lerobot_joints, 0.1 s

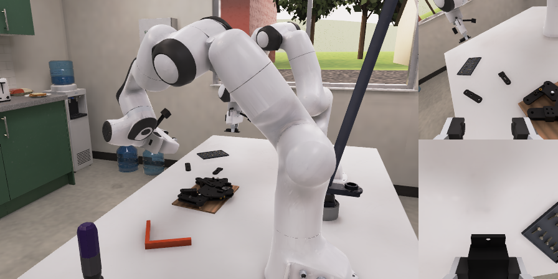R joints -11 22 -24 128 24 39 -50, 497 -660 109, 0 12 -99, 5 99 12, 31. L joints -12 38 38 107 63 64 29, 582 -19 222, -33 -91 -26, -85 40 -33, 45. Camera 18 1080 545, 33 -91 -26, -94 -34 -1
{"right_j1.pos": -11.3, "right_j2.pos": 21.7, "right_j3.pos": -23.7, "right_j4.pos": 127.6, "right_j5.pos": 23.6, "right_j6.pos": 38.7, "right_j7.pos": -50.1, "right_grip.pos": 39, "left_j1.pos": -12.4, "left_j2.pos": 37.5, "left_j3.pos": 38.0, "left_j4.pos": 106.6, "left_j5.pos": 62.5, "left_j6.pos": 63.6, "left_j7.pos": 28.8, "left_grip.pos": 56}

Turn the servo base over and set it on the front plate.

{"right_j1.pos": -10.5, "right_j2.pos": 18.5, "right_j3.pos": -21.9, "right_j4.pos": 128.8, "right_j5.pos": 28.7, "right_j6.pos": 47.0, "right_j7.pos": -41.8, "right_grip.pos": 33, "left_j1.pos": -12.4, "left_j2.pos": 37.5, "left_j3.pos": 38.0, "left_j4.pos": 106.7, "left_j5.pos": 62.5, "left_j6.pos": 63.6, "left_j7.pos": 28.8, "left_grip.pos": 56}
